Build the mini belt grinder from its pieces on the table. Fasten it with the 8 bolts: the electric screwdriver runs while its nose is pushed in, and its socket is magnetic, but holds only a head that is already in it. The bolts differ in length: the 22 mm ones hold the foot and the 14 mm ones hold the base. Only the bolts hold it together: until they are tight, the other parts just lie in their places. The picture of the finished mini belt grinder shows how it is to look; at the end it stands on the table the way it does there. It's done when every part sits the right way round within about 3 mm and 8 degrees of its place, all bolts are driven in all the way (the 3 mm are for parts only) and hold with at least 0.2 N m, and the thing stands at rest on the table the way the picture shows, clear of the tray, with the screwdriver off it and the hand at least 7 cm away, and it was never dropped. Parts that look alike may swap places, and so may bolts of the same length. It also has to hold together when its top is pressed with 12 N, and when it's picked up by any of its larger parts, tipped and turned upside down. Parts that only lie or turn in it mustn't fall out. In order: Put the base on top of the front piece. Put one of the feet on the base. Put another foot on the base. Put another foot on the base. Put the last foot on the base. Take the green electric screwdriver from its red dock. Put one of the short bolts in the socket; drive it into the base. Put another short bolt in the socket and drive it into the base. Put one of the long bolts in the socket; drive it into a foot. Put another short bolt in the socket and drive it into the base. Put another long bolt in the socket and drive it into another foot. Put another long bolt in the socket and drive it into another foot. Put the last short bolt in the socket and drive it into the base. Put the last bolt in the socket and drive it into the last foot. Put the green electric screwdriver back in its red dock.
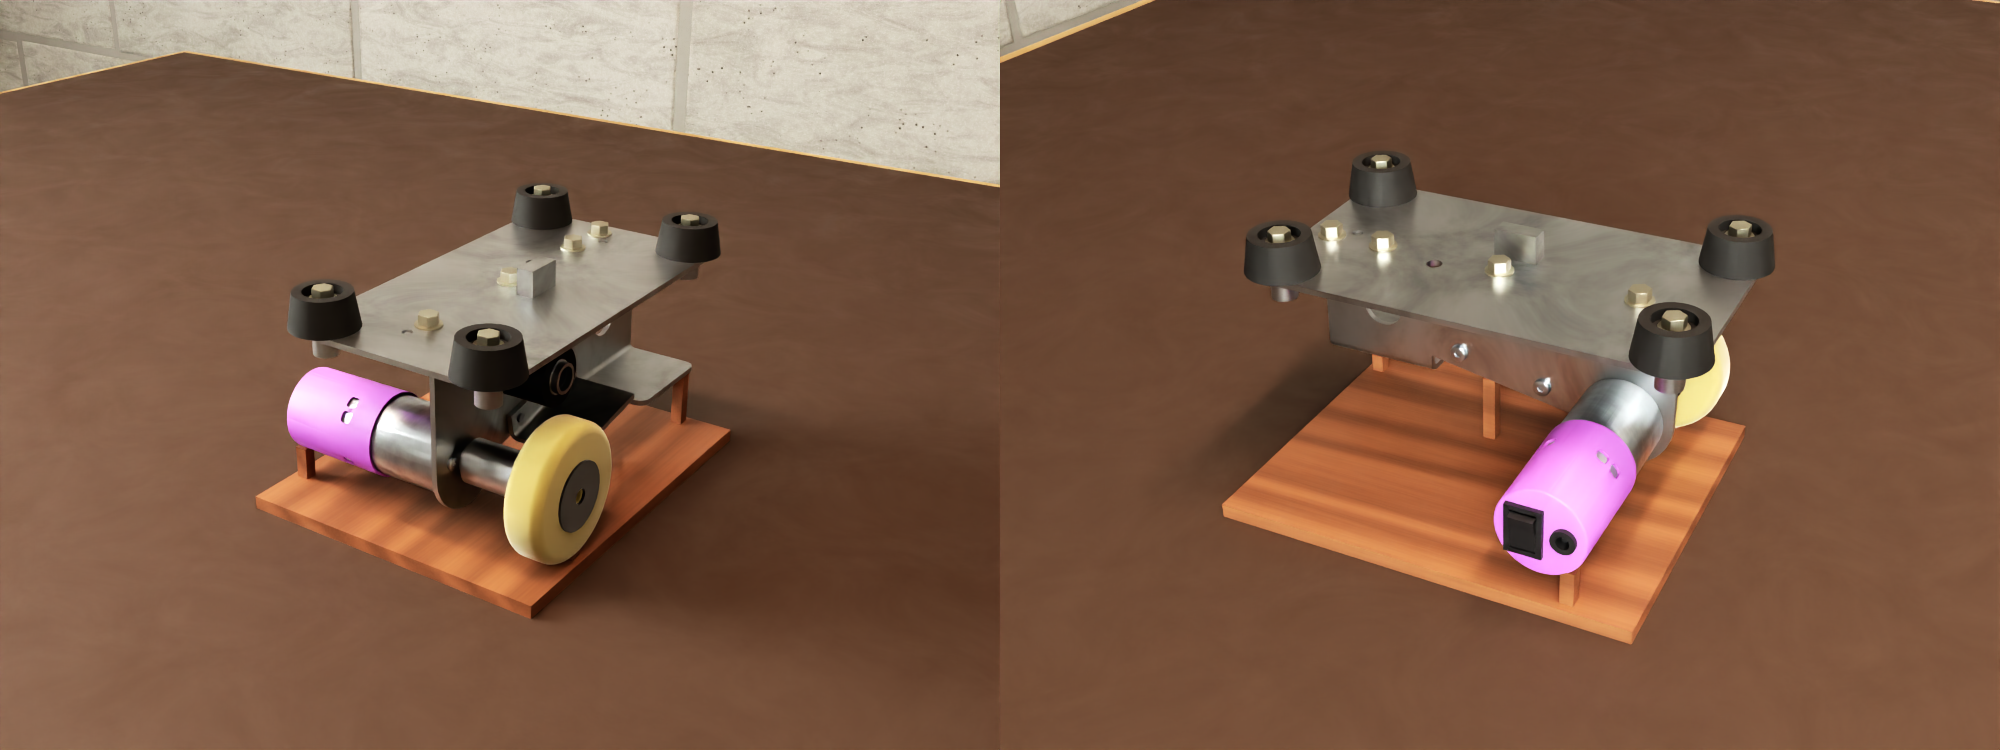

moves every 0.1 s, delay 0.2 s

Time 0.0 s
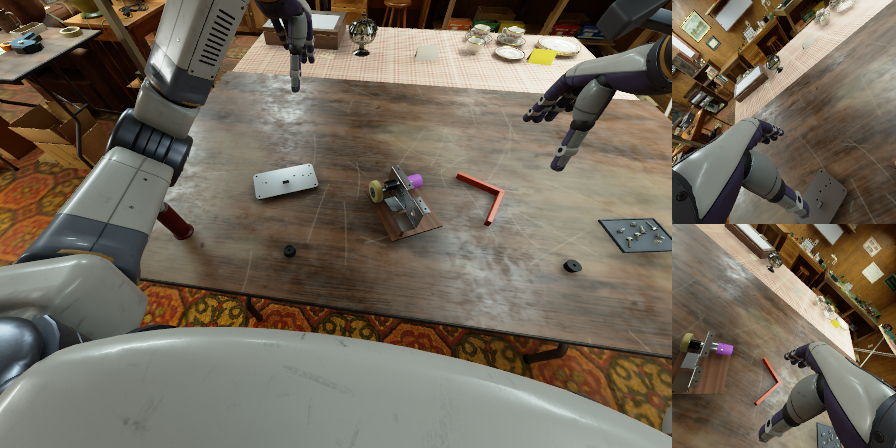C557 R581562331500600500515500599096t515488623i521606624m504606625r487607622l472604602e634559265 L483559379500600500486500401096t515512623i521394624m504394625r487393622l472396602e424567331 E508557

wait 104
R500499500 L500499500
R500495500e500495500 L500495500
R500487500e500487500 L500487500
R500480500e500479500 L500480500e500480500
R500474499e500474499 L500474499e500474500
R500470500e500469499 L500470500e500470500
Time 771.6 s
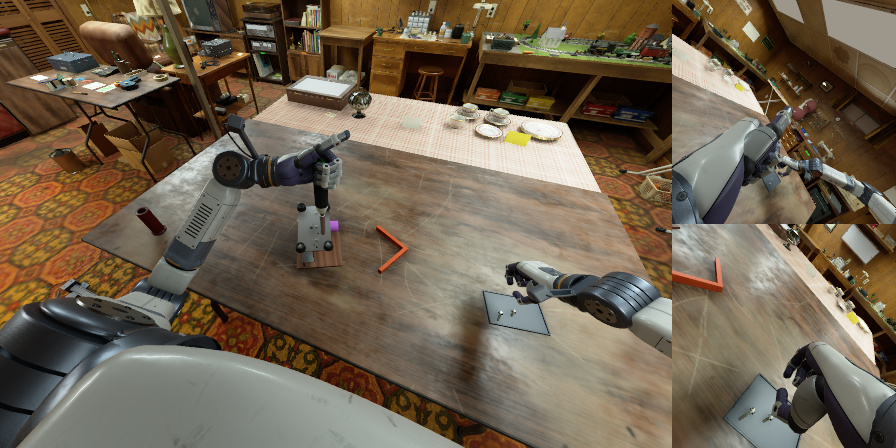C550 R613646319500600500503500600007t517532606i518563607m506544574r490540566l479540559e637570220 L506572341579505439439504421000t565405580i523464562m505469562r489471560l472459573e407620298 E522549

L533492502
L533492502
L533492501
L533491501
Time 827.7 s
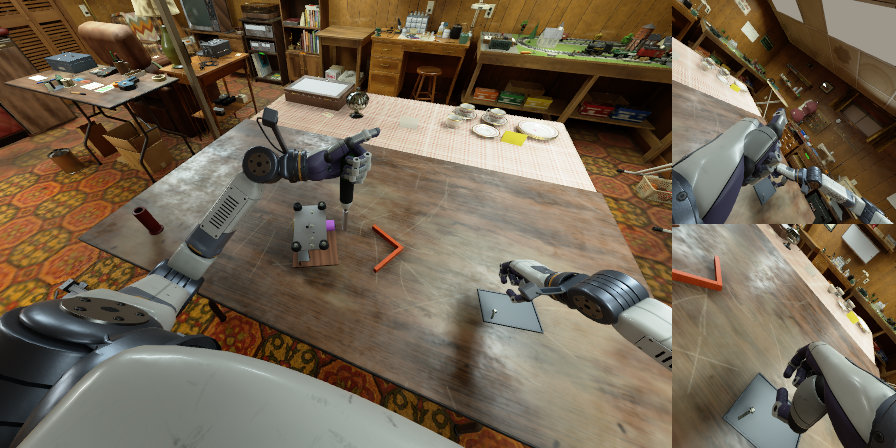C550 R610647321500600500503500600006t517532606i518563608m506543574r490540566l479539559e634579219 L520569343580504440440505420000t554400578i523463561m505469562r489472558l472459573e413617307 E522549

L532490500
L533490500
L533490499
L532491499
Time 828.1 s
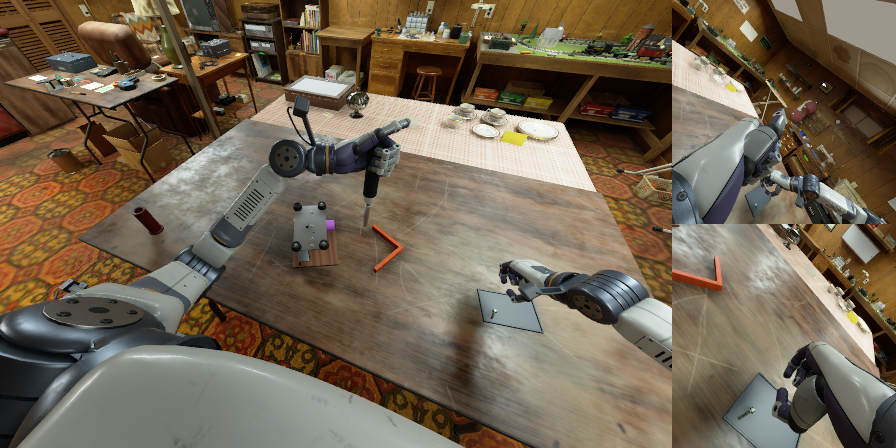C550 R610647321500600500503500600006t517532606i518563608m506543574r490540566l479539559e634579219 L533565343580504440440505420000t554400578i523463561m505469562r489472558l472459573e423616315 E522549

L531492498
L528495497
L524500495
L519503495
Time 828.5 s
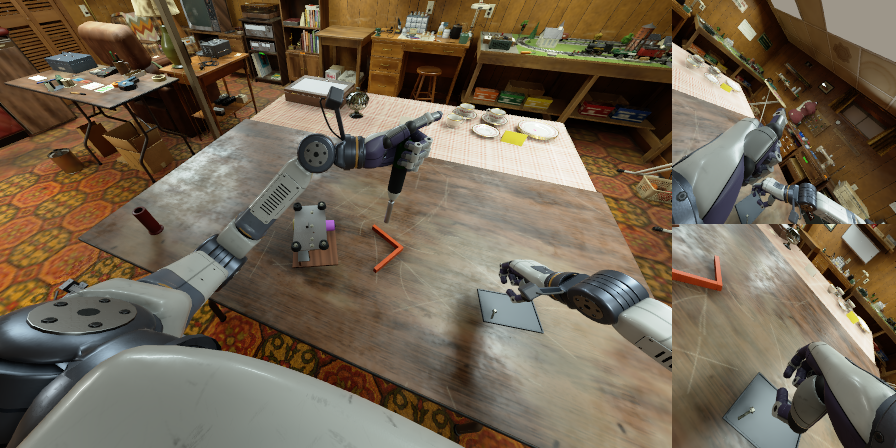C550 R610647321500600500503500600006t517532606i518563608m506543574r490540566l479539559e634579219 L547562342580504440440505420000t554400578i523463561m505469562r489472558l472459573e434614321 E522549

L515503495
L509501496
L504501498
hold
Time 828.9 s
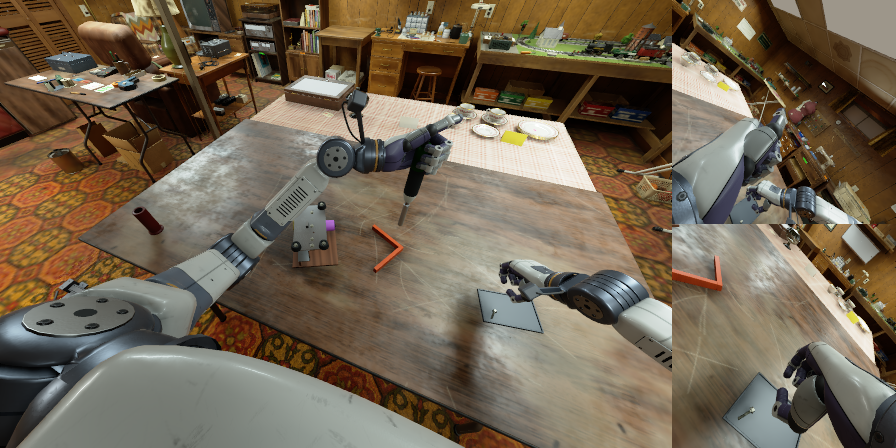C550 R610647321500600500503500600006t517532606i518563608m506543574r490540566l479539559e634579219 L554563340580504440440505420000t554400578i523463561m505469562r489472558l472459573e441614322 E522549

hold
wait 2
B500492500
B500477500
B500461500
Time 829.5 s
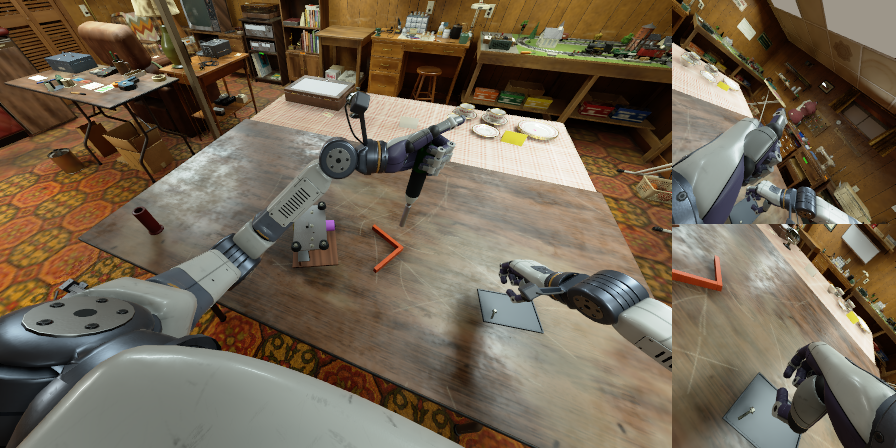C550 R610647321500600500503500600006t517532606i518563608m506543574r490540566l479539559e634579219 L555563340580504440440505420000t554400578i523463561m505469562r489472558l472459573e442614322 E522549

B500453499
B500453499
B500462500
L495499502501500500500 B500478500
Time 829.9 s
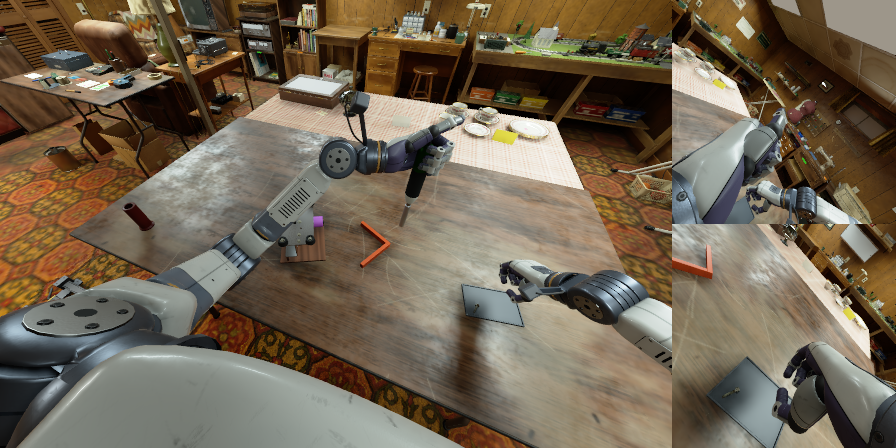C550 R610647321500600500503500600006t517532606i518563608m506543574r490540566l479539559e634579219 L555563340580504440440505420000t554400578i523463561m505469562r489472558l472459572e442614322 E522549

hold
hold
hold
hold
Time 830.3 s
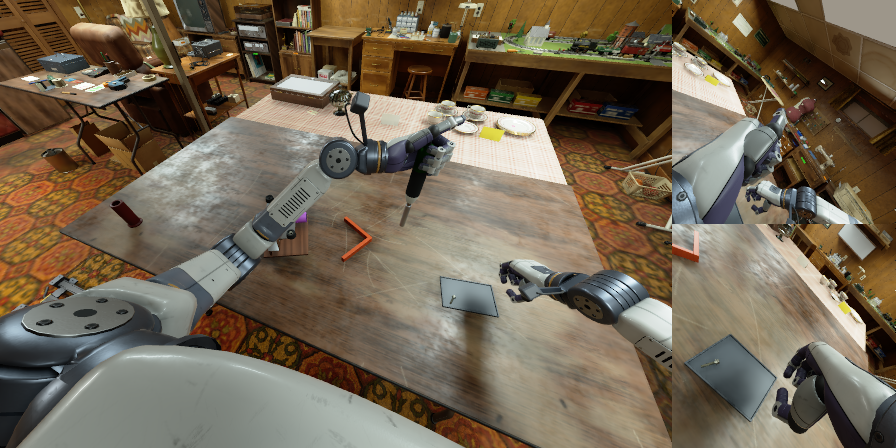C550 R610648321500600500503500600006t517532606i518563608m506543574r490540566l479539559e633579220 L555563340580505440440505420000t554400578i523463561m505469562r489472558l472459572e441614322 E522549

hold
hold
hold
hold
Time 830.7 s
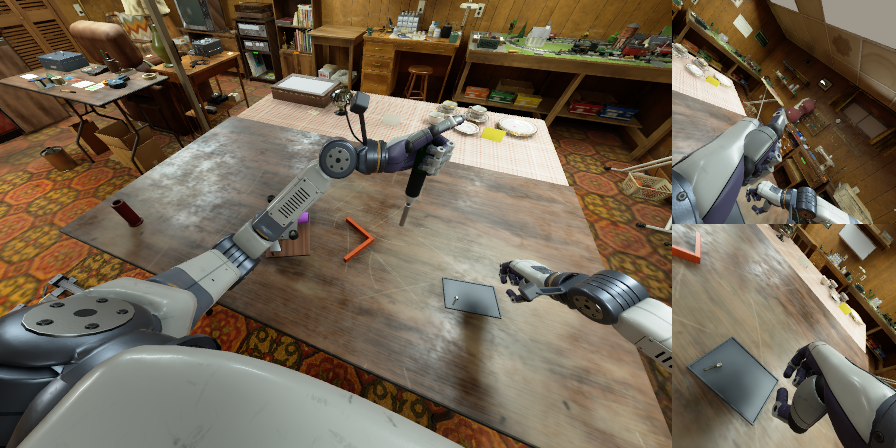C550 R610647321500600500503500600006t517532606i518563608m506543574r490540566l479539559e634579219 L555563340580505440440505420000t554400578i523463561m505469562r489472558l472459572e441614322 E522549

hold
hold
hold
hold
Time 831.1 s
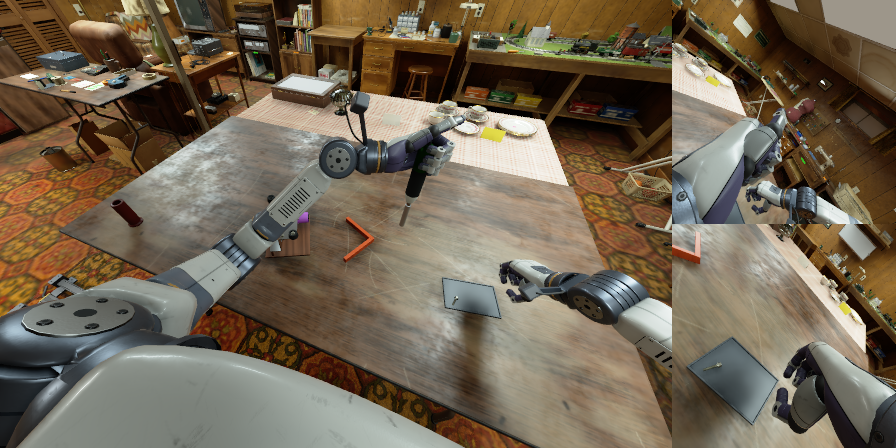C550 R610647321500600500503500600006t517532606i518563608m506543574r490540566l479539559e635579219 L555563340580505440440505420000t554400578i523463561m505469562r489472558l472459572e442614322 E522549

hold
hold
hold
hold
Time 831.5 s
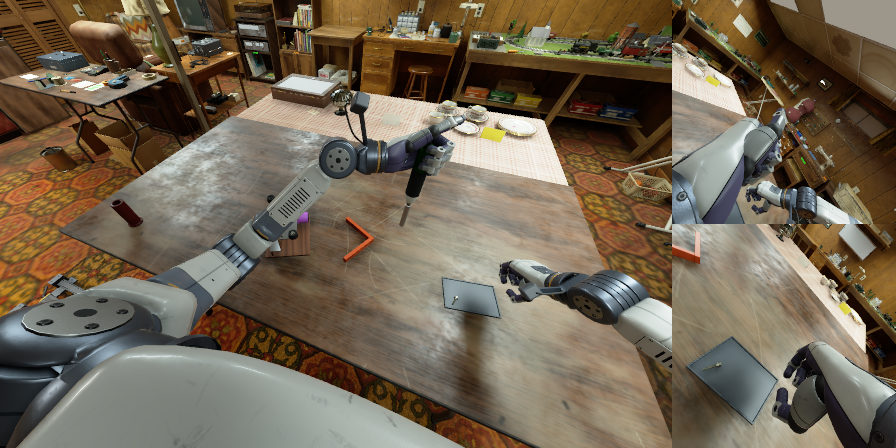C550 R610647321500600500503500600006t517532606i518563608m506543574r490540566l479539559e634579219 L555563340580505440440505420000t554400578i523463561m505469562r489472558l472459572e442614322 E522549

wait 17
R500500500500499500500t500498500i500501500
R498500500500496500500
R497500500500492500500
R496500500500488500500
R496500499500485500500
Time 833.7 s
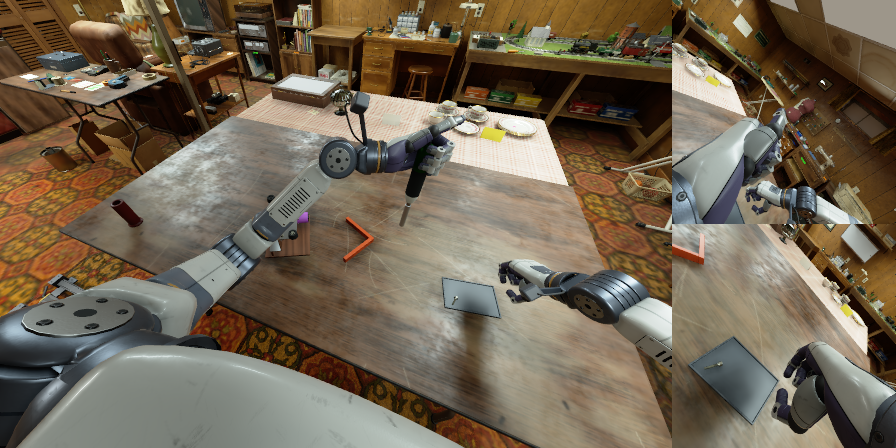C550 R610647321500600500499500600008t517530606i518564608m506543574r490540566l479539559e634579219 L555563340580505440440505420000t554400578i523463561m505469562r489472558l472459572e442614322 E522549

R495500499500482500500
R494500499500480500500
R494500500500480500500
R494500500500480500500
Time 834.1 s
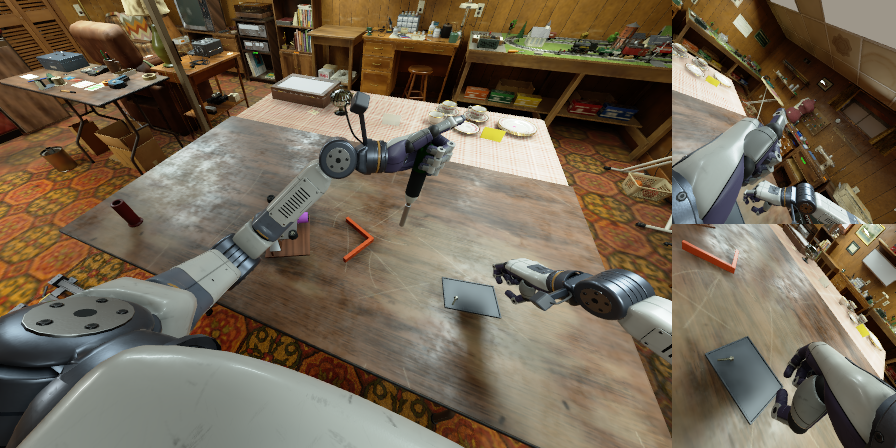C550 R608647321501600500477500597009t517530606i518564608m506543574r490540566l479539559e635578220 L555563340580505440440505420000t554400578i523463561m505469562r489472558l472459572e442614322 E522549

R494500500500480500500
R494500499500480500500
R494500499500481500500
R494501500500481501500
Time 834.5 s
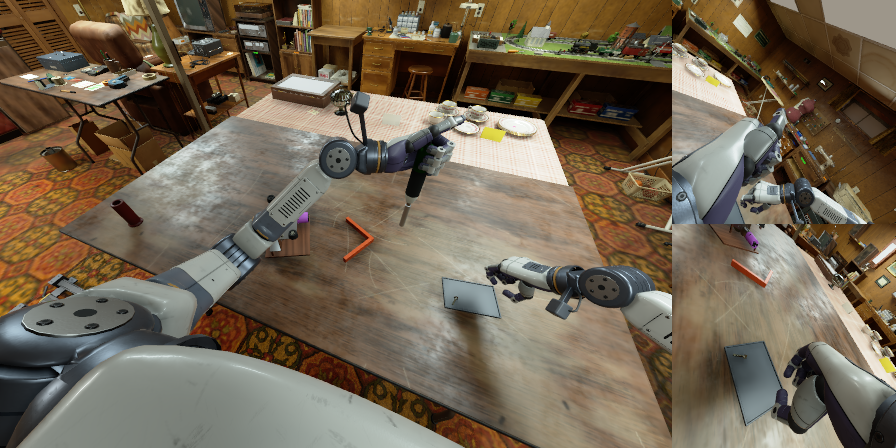C550 R605648321501600500450500587009t517530606i518564608m506543574r490540566l479539559e635578223 L555563340580505440440505420000t554400578i523463561m505469562r489472558l472459572e442614322 E522549

R494501500500480501500
R494501499500480500500
R494500499500480500500
R495500499500480500500
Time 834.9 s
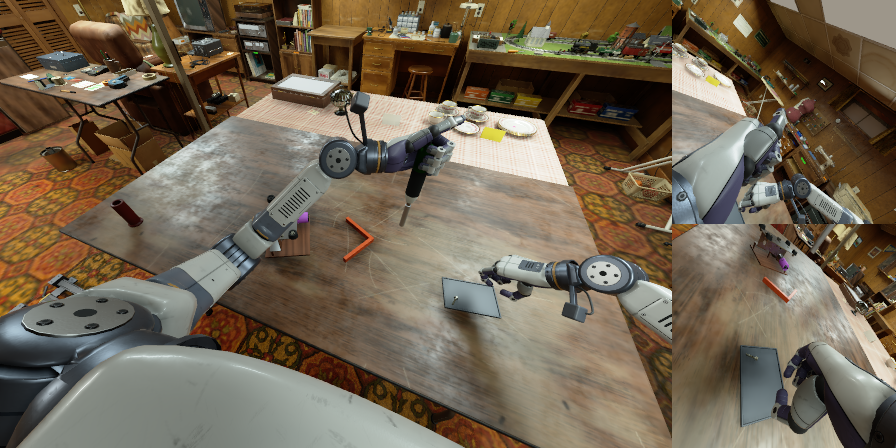C550 R603648320500600500428500570009t517530606i518564608m506543574r490540566l479539559e634580227 L555563340580505440440505420000t554400578i523463561m505469562r489472558l472459572e442614322 E522549

R494501499500480500500e497502516
R494502500500481500500
R494501500500480500500
R494501500500480500500
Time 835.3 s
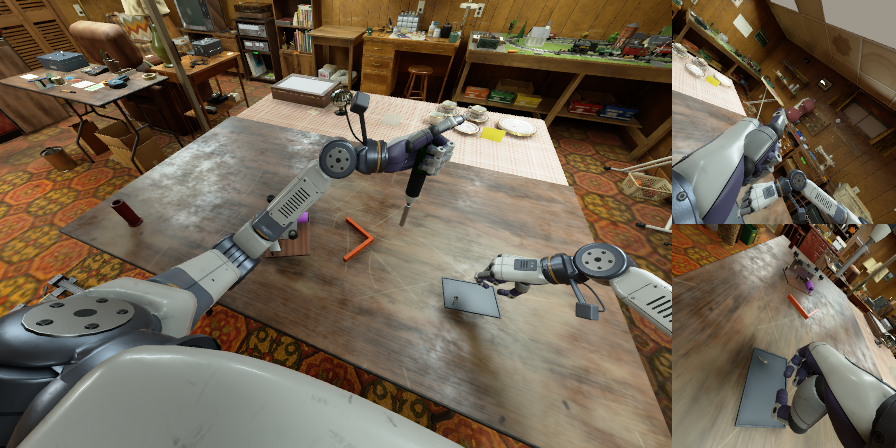C550 R600648320500600500412500547009t517530606i518564608m506543574r490540566l479539559e632582232 L555563340580505440440505420000t554400578i523463561m505469562r489472558l472459572e442614322 E522549

R494501500500480500500
R494501500500481500500
R494500500500480499500
R495501499500480499500
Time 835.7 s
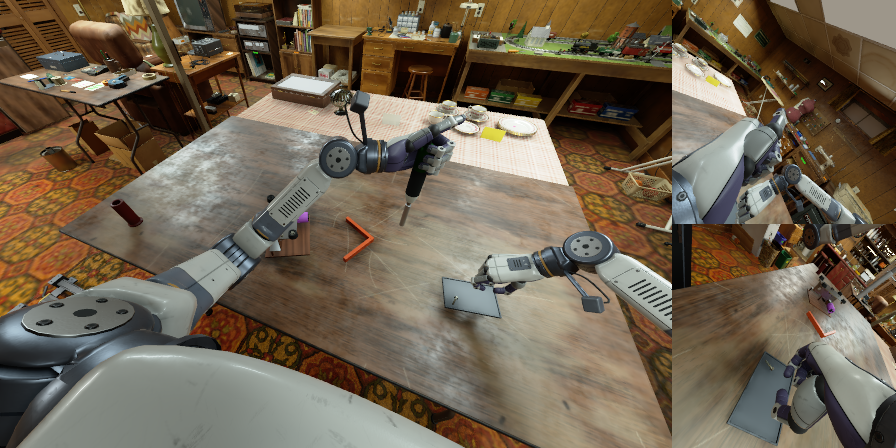C550 R598649320500600501402500520009t517530606i518564608m506543574r490540566l479539559e630584239 L555563340580505440440505420000t554400578i523463561m505469562r489472558l472459572e442614322 E522549

R494501499499480500500
R494502500499481500500
R493501500500481500500e492498519
R493502500500480500500
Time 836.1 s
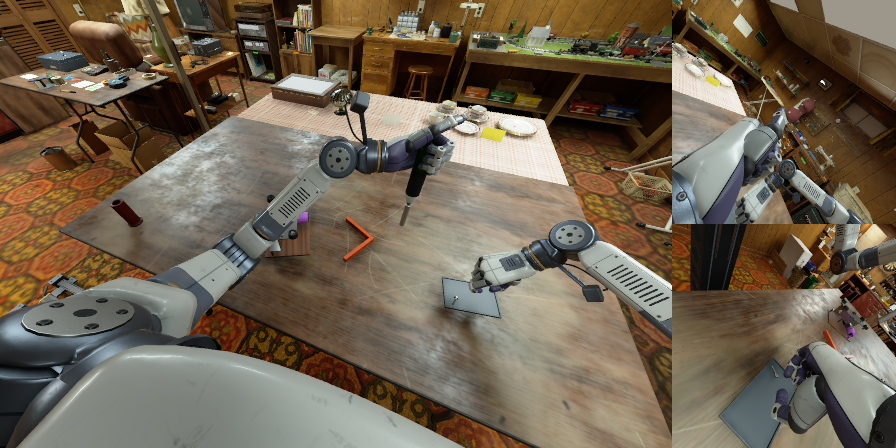C550 R596649320500600500400500492009t517530606i518564608m506543574r490540566l479539559e627585246 L555563340580505440440505420000t554400578i523463561m505469562r489472558l472459572e442614322 E522549

R493501499500480500500
R493502499500480499500
R494502500500481499500
R494502500499481500500
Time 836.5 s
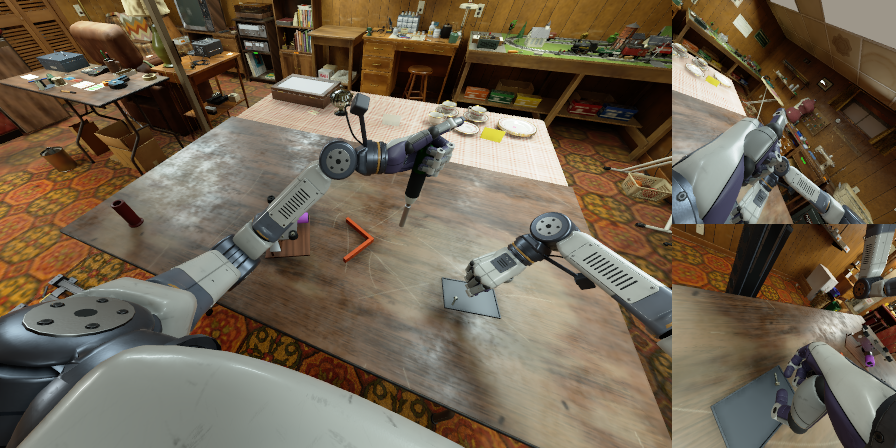C550 R593650319500600501406500465009t517530606i518564608m506543574r490540566l479539559e624585253 L555564340580505440440505420000t554400578i523463561m505469562r489472558l472459572e442614322 E522549

R494502500499480500500
R494502500500480500500
R494502499500480500500
R494502499500481500500
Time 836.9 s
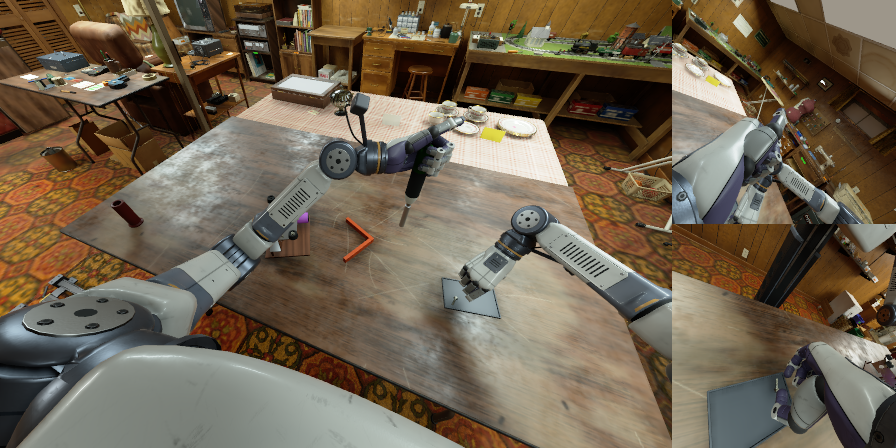C550 R590651319500600500420500440009t517530606i518564608m506543574r490540566l479539559e620586260 L555564340580505440440505420000t554400578i523463561m505469562r489472558l472459572e442614322 E522549

R494503499500480500500e492497514
R493504499500480500500
R494505500500481499500
R494506500500480499500
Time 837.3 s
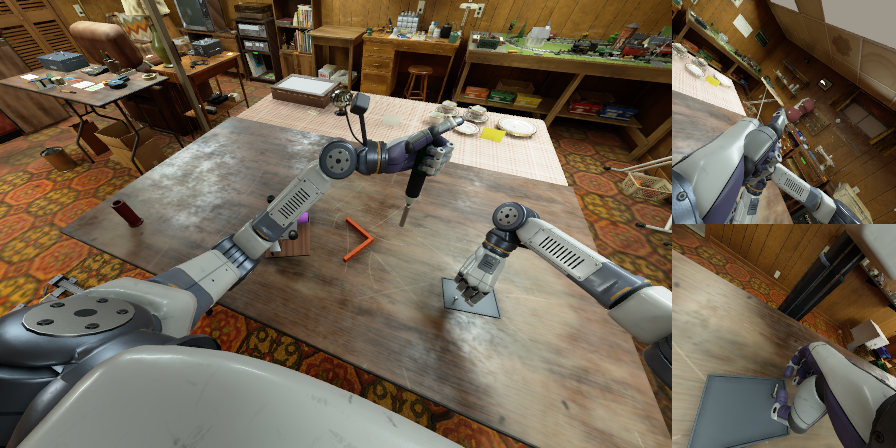C550 R588652319500600500440500420009t517530606i518564608m506543574r490540566l479539559e617585265 L555563340580505440440505420000t554400578i523463561m505469562r489472558l472459572e442614322 E522549

R494507500500480500500
R494507499500481500500
R494507499500481500500
R494507499500481500500
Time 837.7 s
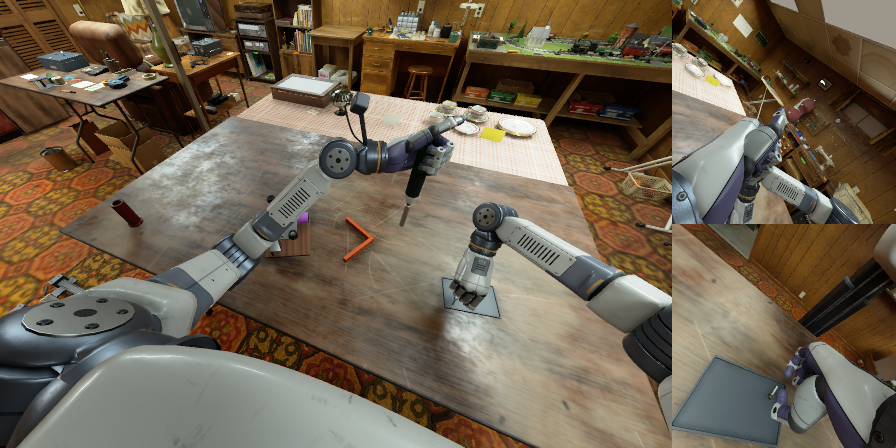C550 R586655319500600500465500406009t517530606i518564608m506543574r490540566l479539559e613585270 L555563340580505440440505420000t554400578i523463561m505469562r489472558l472459572e442614322 E522549

R493507500500480500500e492498510
R494507500500481500500e493493511
R495507500500483500500e494491511
R496506500500486500500
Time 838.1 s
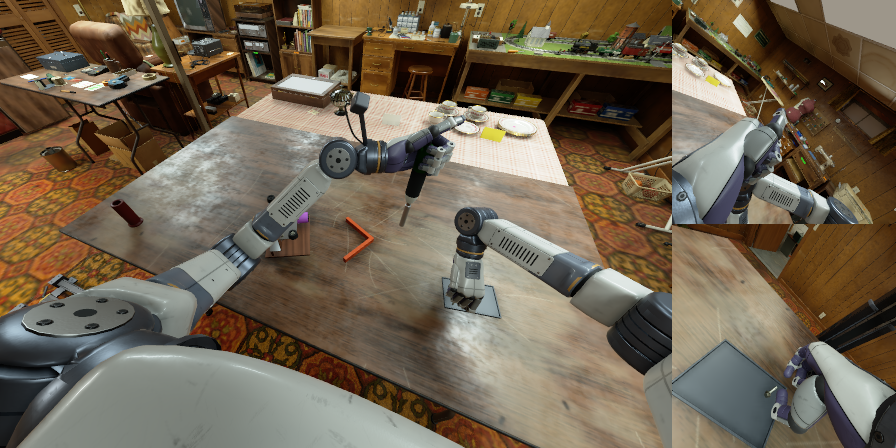C550 R583658319500600500492500400009t517530606i518564608m506543574r490540566l479539559e610586273 L555563340580505440440505420000t554400578i523463561m505469562r489472558l472459572e442614322 E522549

R496505499500488500500
R496504499500489500500
R497504499500492499500
R498503500500494499500
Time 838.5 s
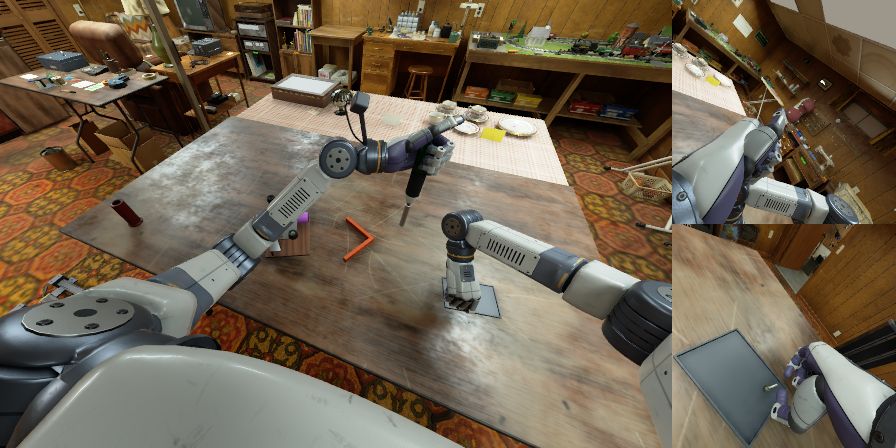C550 R582660319499600500512500401009t517530606i518564608m506543574r490540566l479539559e607583277 L555563340580505440440505420000t554400578i523463561m505469562r489472558l472459572e442614322 E522549

R499501500500497500500
hold
hold
hold
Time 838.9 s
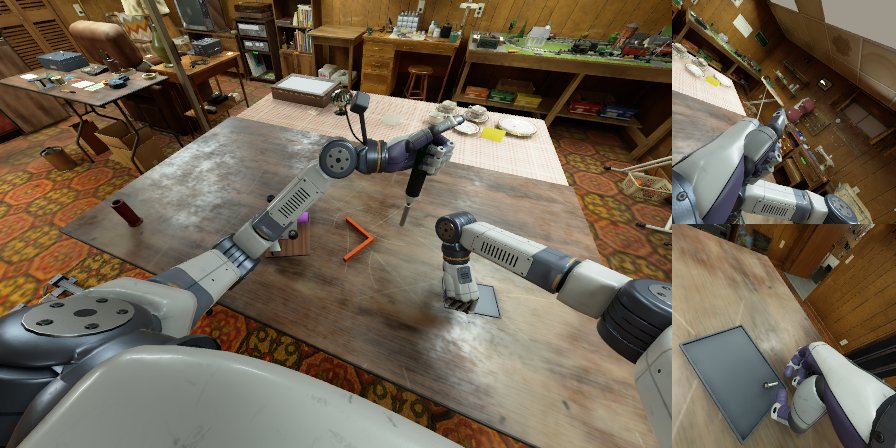C550 R581661319500600500519500402009t517530606i518564608m506543574r490540566l479539559e606584277 L555563340580505440440505420000t554400578i523463561m505469562r489472558l472459572e442614322 E522549

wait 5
R501501500500501500500
R502503500
R503505501500502500500
R503505501500502500500
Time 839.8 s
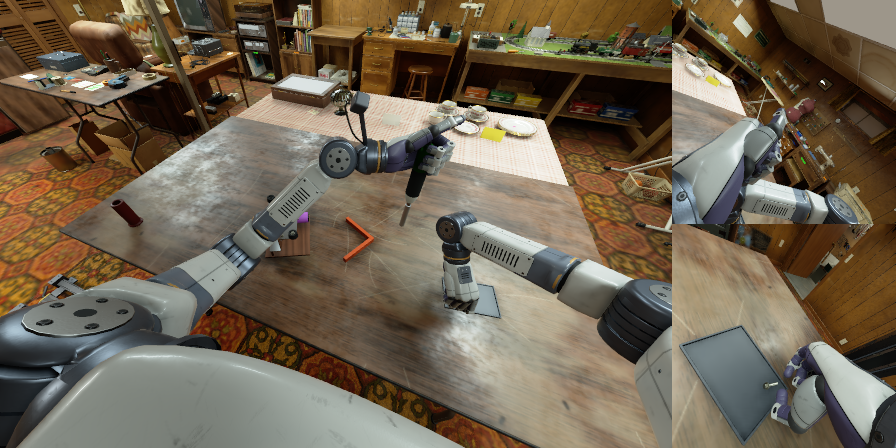C550 R581661319500600500518500402009t517530606i518564608m506543574r490540566l479539559e606584277 L555563340580505440440505420000t554400578i523463561m505469562r489472558l472459572e442614322 E522549

R502505501500502500500
R502505501
R501506501
R501506501
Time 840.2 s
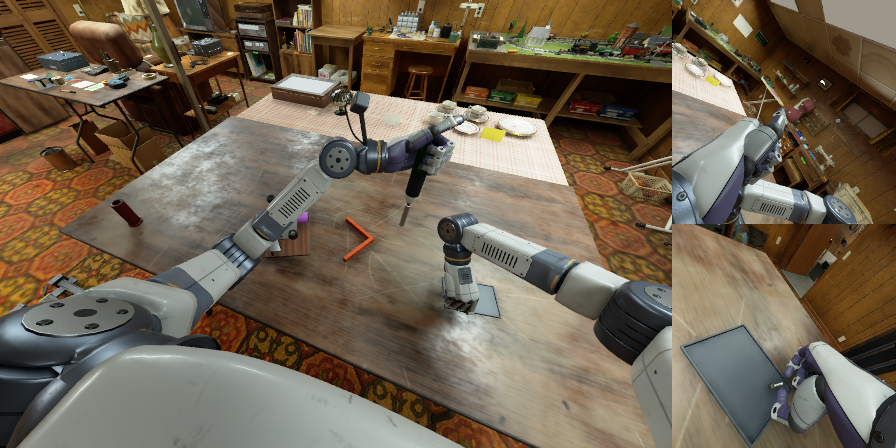C550 R582663320500600500516500401009t517530606i518564608m506543574r490540566l479539559e606585277 L555563340580505440440505420000t554400578i523463561m505469562r489472558l472459572e442614322 E522549

R500506500
R500505500
R500504499
R500503499
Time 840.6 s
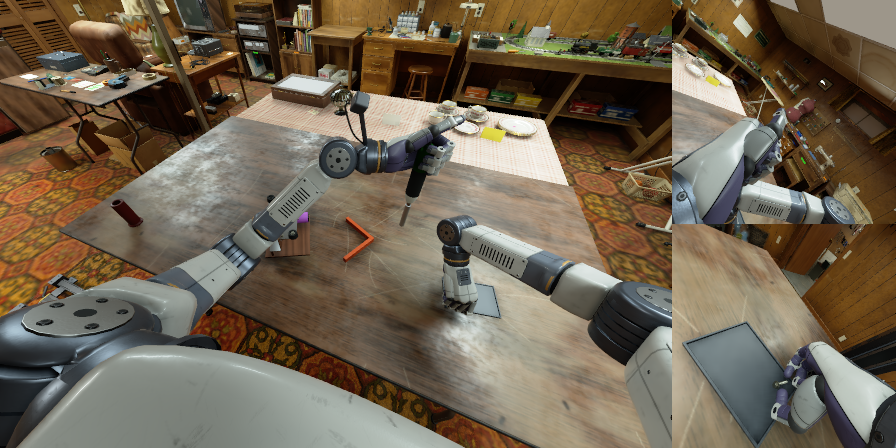C550 R583666320500600500516500401009t517530606i518564608m506543574r490540566l479539559e605586278 L555563340580505440440505420000t554400578i523463561m505469562r489472558l472459572e442614322 E522549

R500502500
R500502501
R500502501
R500503500
